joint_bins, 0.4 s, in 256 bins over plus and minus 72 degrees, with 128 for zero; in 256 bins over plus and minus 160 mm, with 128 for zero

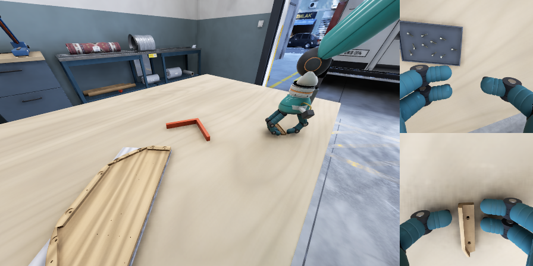R joints 36 105 -82 104 95 -35 -35, 229 -562 0, 0 0 -100, 73 68 0, 30, tips 0 -24 129, 12 23 131, -12 23 130. L joints 89 85 -92 121 92 -69 110, 380 310 152, 1 0 -100, -55 -84 -1, 30, tips 0 24 129, 12 -23 131, -12 -23 131. Torso joints 482. Base. Head -46 36. Camera 169 -63 292, 56 -58 -59, -72 -70 0

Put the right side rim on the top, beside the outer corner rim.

128 128 128 128 128 128 128 37 128 132 128 128 122 128 128 123 128 128 128 128 128 128 128 128 61 128 128 128 128 128 128 128 128 128 128 128 128 128 128 128
